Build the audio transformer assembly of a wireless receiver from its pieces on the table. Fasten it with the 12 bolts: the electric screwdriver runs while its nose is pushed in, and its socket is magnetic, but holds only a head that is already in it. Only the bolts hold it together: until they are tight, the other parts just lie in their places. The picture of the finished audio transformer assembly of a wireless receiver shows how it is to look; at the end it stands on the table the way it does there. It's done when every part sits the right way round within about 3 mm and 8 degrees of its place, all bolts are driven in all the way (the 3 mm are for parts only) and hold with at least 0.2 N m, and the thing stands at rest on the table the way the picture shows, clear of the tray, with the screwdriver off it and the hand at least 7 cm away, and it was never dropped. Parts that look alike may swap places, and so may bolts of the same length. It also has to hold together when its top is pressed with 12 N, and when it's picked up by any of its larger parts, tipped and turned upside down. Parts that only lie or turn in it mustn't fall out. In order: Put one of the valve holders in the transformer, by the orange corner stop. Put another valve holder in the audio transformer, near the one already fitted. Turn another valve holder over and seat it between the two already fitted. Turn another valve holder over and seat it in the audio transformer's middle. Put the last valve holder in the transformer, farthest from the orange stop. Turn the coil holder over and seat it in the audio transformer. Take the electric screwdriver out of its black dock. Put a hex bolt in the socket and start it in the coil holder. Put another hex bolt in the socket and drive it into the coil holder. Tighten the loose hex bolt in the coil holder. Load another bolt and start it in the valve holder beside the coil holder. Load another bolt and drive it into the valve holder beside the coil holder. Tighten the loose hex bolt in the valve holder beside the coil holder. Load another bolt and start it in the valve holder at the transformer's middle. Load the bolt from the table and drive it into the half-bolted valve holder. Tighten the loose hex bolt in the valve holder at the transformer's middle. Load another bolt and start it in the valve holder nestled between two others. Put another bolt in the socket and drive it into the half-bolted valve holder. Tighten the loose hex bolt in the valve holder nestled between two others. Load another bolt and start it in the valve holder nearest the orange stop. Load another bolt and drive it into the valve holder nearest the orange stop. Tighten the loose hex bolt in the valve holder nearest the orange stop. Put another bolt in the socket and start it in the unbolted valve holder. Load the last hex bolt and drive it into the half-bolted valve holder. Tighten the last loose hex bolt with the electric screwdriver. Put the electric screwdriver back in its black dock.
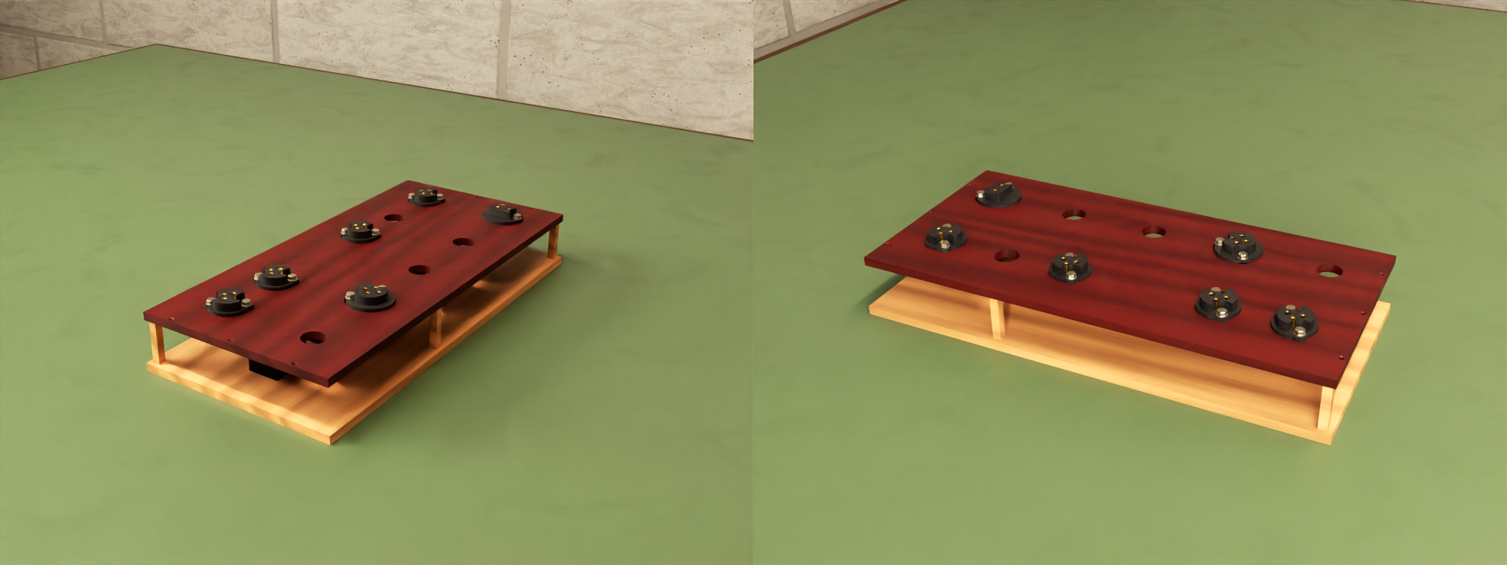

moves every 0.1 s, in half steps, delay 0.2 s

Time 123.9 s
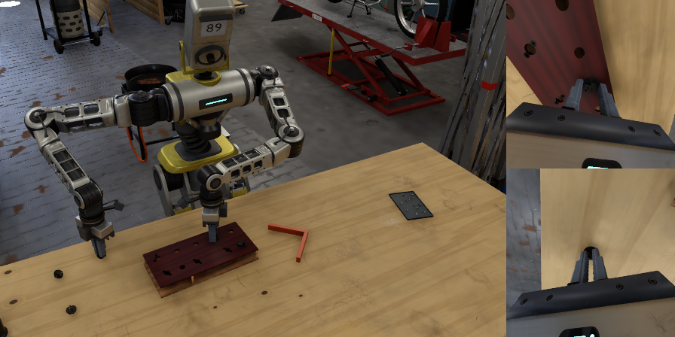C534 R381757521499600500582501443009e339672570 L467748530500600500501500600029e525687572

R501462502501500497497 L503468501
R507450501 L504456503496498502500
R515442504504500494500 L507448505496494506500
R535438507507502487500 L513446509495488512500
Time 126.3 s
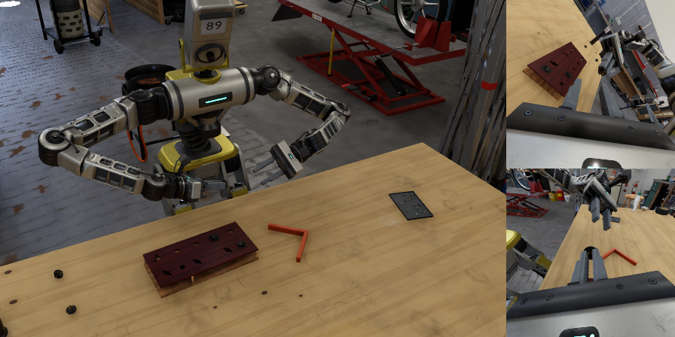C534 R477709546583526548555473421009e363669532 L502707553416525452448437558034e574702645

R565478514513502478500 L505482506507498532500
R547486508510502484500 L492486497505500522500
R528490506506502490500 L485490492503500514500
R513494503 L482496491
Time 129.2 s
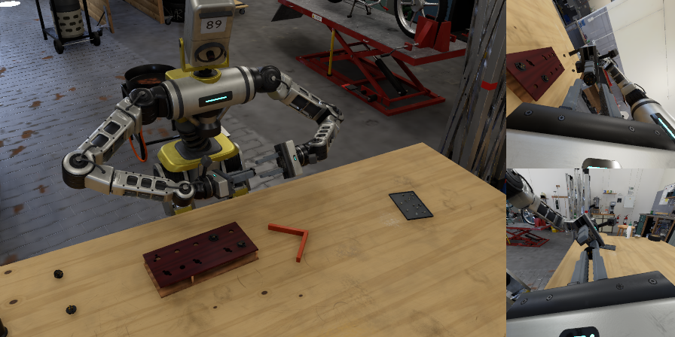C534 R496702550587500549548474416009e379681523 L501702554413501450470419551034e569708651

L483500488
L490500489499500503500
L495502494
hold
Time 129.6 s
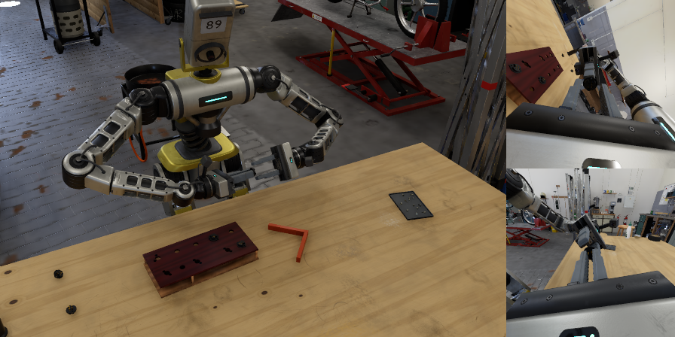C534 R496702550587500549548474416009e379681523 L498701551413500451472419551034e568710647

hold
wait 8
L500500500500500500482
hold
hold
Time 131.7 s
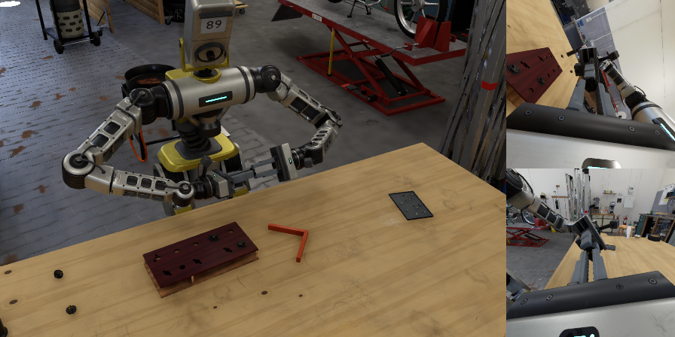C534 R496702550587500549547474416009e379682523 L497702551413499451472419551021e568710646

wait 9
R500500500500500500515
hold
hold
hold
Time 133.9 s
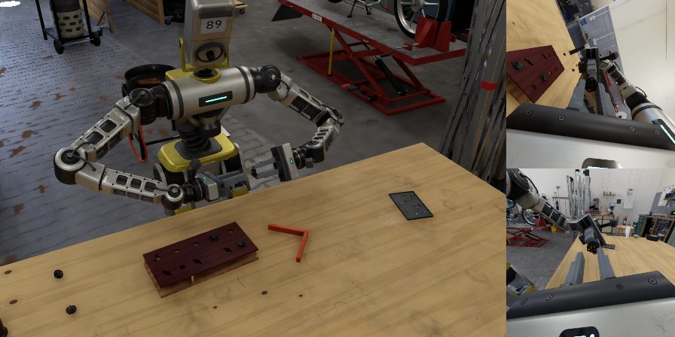C534 R487703547587499549547474416024e371680527 L498703551413503451470417547021e569708646

R416528506 L479532468546492477500
R424528509 L474532466548490476500
R435526508 L474532466550486475500
R452522506 L476536465550484475500
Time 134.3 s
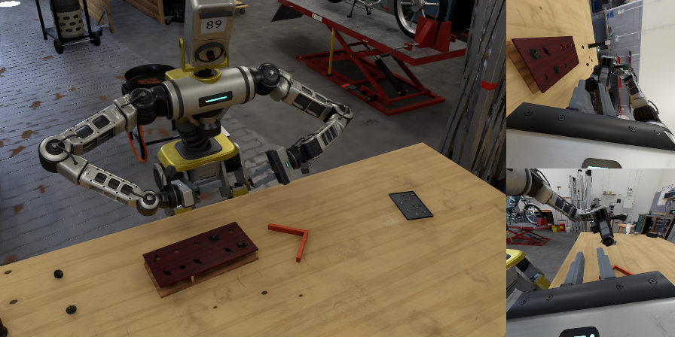C534 R469708547587499549547474416024e358676536 L495708545417529453458412521021e575698635

R469514505 L478534464547482474500
R484506504 L479532463545478473500
R494502501 L479532463544476471500
L480532465541474470500
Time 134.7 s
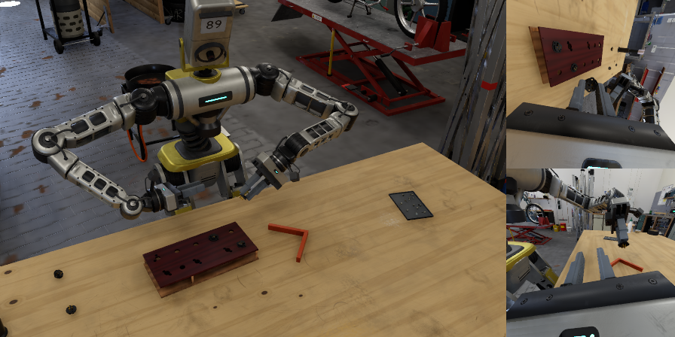C534 R458712548587499549547474416024e353673542 L490716538430559460441420485021e574688615

L481532467541474470500
L484530468538472470500
L484526468536470469500
L483524466532470466500
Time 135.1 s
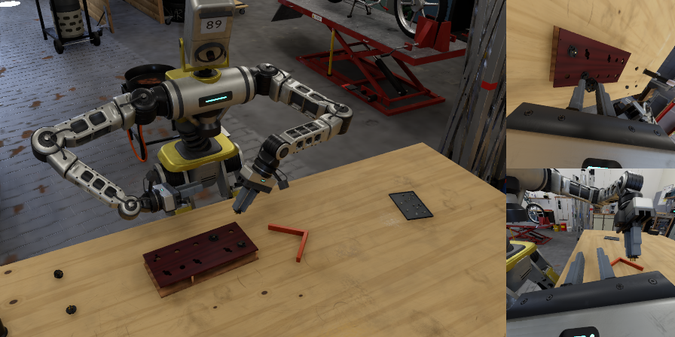C534 R457713548587499549547474416024e353673542 L486722531449581470433441455021e564680595

L480528465529470465500
L479530468526470467500
L482532473521474471500
L486534480515480477500
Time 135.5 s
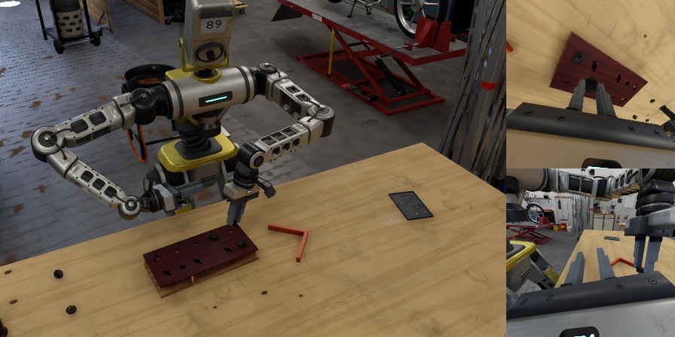C534 R457713548587499549547474416024e353673542 L482729522479597488437477426021e546673578

L490540485508486485500
L495540489504492491500
L497538495
L497530499499500498500
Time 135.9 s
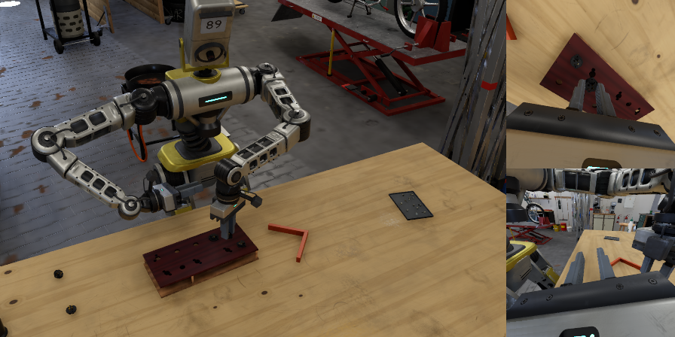C534 R457713548587499549547474416024e353673542 L479737518498600499448498415021e528673571

L498520501
L500510500
L500506500
hold
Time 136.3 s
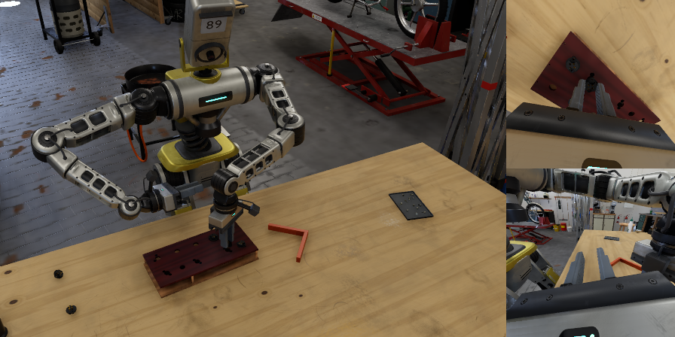C534 R457712548587499549547474416024e353673542 L478743517500600499449499414021e525677571

hold
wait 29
L500502500
L501506497501498497500
L501510497
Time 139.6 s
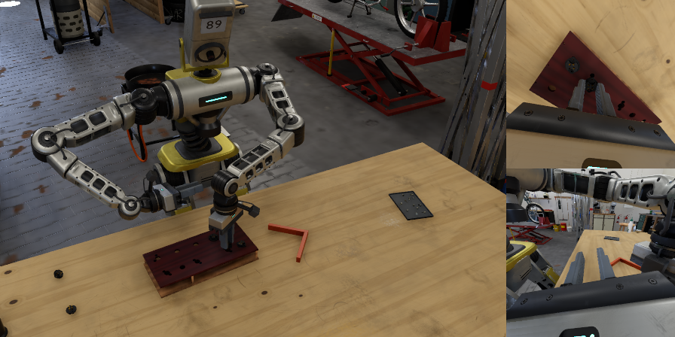C534 R457713548587499549547474416024e353673542 L478744517500600499449499414021e525677571

L499510498
L499510498
L500510500
L500510500
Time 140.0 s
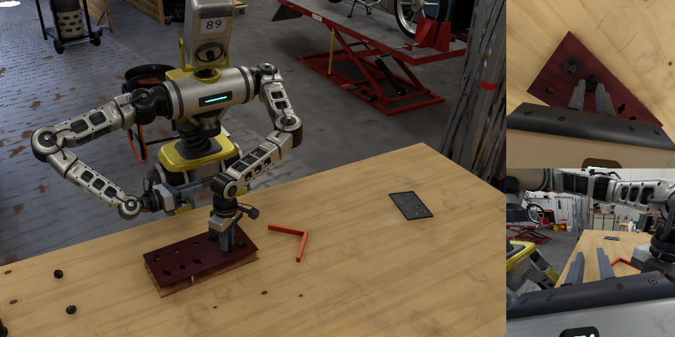C534 R457712548587499549547474416024e353673542 L478746517501600500450500414021e524678570

L502508499
L500506500
hold
hold
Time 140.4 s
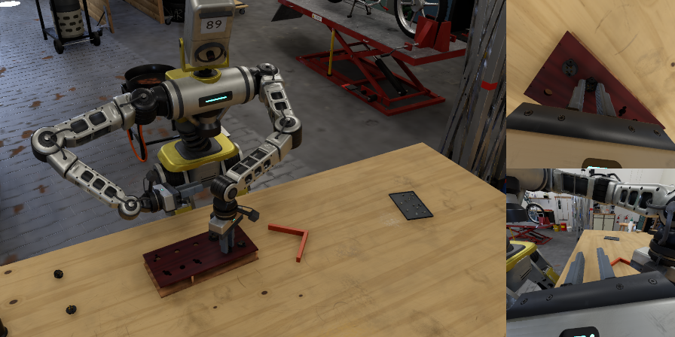C534 R457713548587499549547474416024e353673542 L478748516501600500450500414021e524679571

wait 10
L500502500500500500514
L500502500500500500508
hold
hold
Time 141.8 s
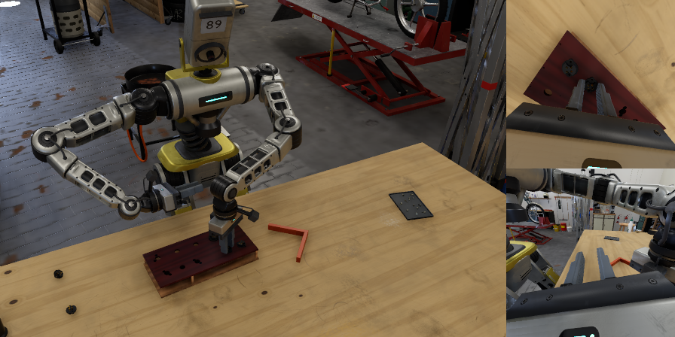C534 R457713548587499549547474416024e353673542 L478748517501600500450500414034e523679571

L500498500
L500494500
L503488501
L501476502
L498462501
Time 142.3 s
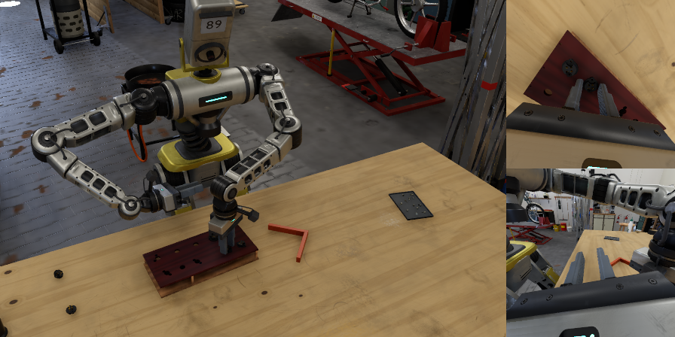C534 R457712548587499549547474416024e353673542 L478748517501600500450500414029e524679571

L498450501
L499448503
L502458499
L502470499
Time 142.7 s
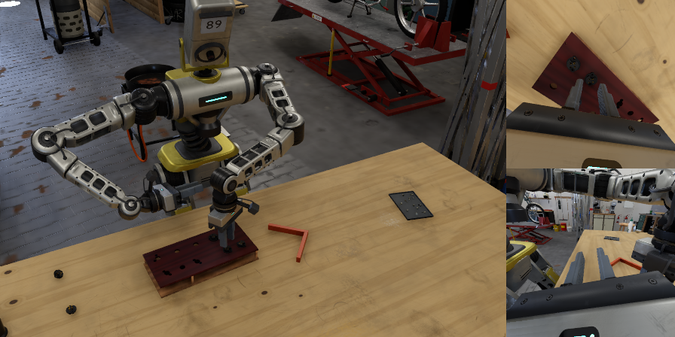C534 R457712548587499549547474416024e353673542 L478740517501600499449500414029e525675570

L502484499
hold
L500500500
hold
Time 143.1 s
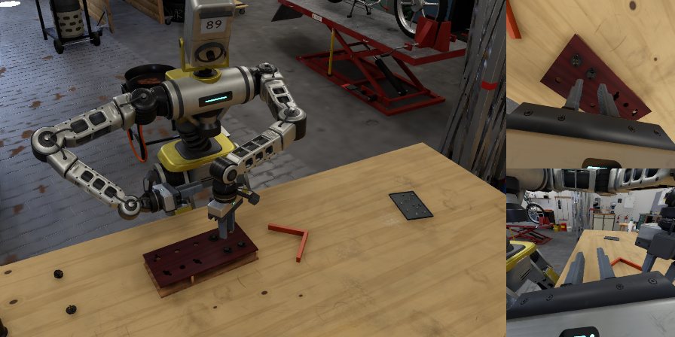C534 R457713548587499549547474416024e353673542 L478733517501600499450500414029e526671570

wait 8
L503500501 B499500504
R505500502500498500500 L510500502500498500500 B495500513
R516500501500494500500 L521500505500494500500 B490500525
R524498504500490500500 L531500509500492500500 B486500538
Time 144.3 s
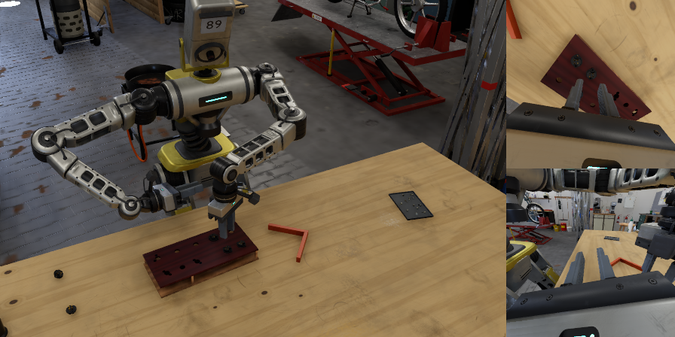C534 R457713548587499549547474416024e353673542 L479733517501600500450500413029e527671571

R528498506500490500500e529508472 L539500512500490500500 B482499549
R530500505498490501500 L538500514500490500500 B478499559
R526500507498490501500 L533498517500490500500 B475498566
R521500510500492500500 L529500517500492500500 B473498572
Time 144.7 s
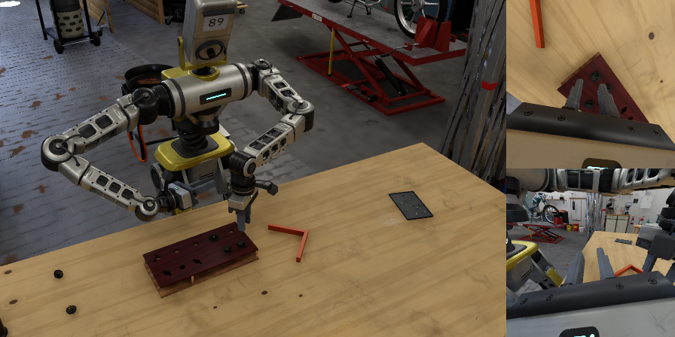C534 R467712555578499563561474425024e364675533 L493733527501600500465500406029e535671586

R517500507500494500500 L522500513500494500500 B473498575
R512500505 L514500511 B472498576
R506500504500498500500 L507500505502498499500 B473498574
R498500501500500500500 L498500501 B474498570
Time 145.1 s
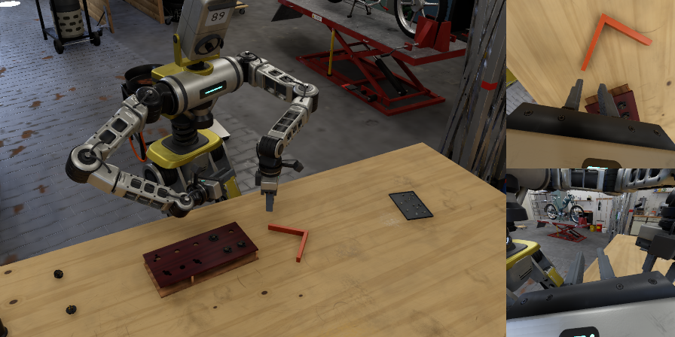C534 R480712571557500582579474445024e386677522 L512733552501600500491500400029e540671618

R496500496500502500500 L493500495500502500500 B476499564
R491500491500504500500 L489500487500504500500 B479499557
R487500488500506500500 L487500482500506500500 B483499547
R483500484500508500500 L481500476500508500500 B487499536
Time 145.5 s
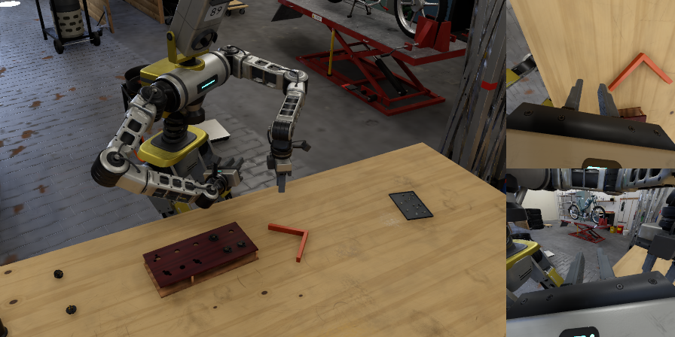C534 R485713587538500592589474463024e403678520 L520733576501600500513500401029e533670646

R481500480500510500500 L478500469500508500500 B492500523
R479500481500510500500 L476500465500510500500 B496500511
R478502479500510500500 L473502464500512500500 B498500498
R478500478500512500500 L471500465500512500500 B495500485
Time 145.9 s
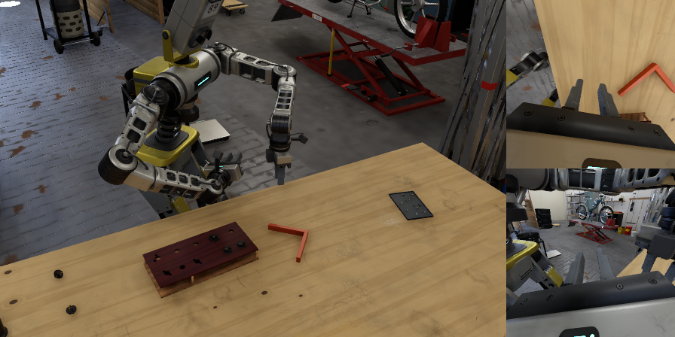C534 R482712593533500594591474468024e406675520 L519733584501600500519500402029e524671655

R474500479500512500500 L470500466500512500500 B491500472
R472500480500510500500 L468498467499512498500 B486501460
R475500481502510499500 L468500467499510498500 B482501450
R475500486500510500500 L470500472500510500500 B479501441
